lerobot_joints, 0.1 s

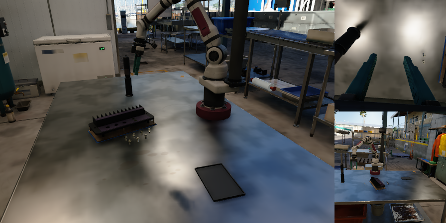R joints 45 24 102 -2 53 -67, 331 -283 177, 22 -1 -97, 1 100 -1, 52. Camera 518 965 480, -25 -88 -40, -96 29 -2
{"j1.pos": 45.4, "j2.pos": 23.7, "j3.pos": 101.8, "j4.pos": -1.7, "j5.pos": 53.0, "j6.pos": -66.9, "grip.pos": 65}

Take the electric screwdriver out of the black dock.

{"j1.pos": 51.2, "j2.pos": 28.8, "j3.pos": 91.8, "j4.pos": -3.6, "j5.pos": 60.5, "j6.pos": -78.5, "grip.pos": 65}
